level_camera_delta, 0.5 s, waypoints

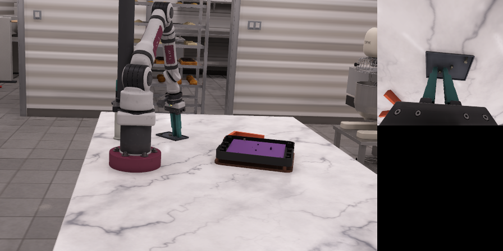R -24 482 1955, 12 99 12, -73 0 68, 13. Camera 498, 1 22 97, 100 -5 0

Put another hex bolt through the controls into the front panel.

R500491500500500500487
